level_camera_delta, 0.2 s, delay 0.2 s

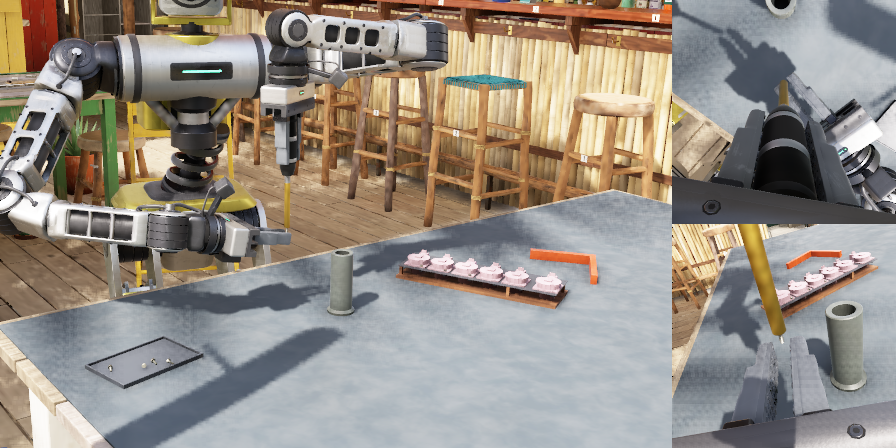R -84 457 1444, 83 19 53, 54 0 -84, 12. L -73 314 1450, 1 100 0, -39 0 -92, 30. Base. Camera 589, 1 29 96, 100 -2 0

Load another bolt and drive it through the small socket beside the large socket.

R475502477489498503501 L548496512500500500470 B500500500
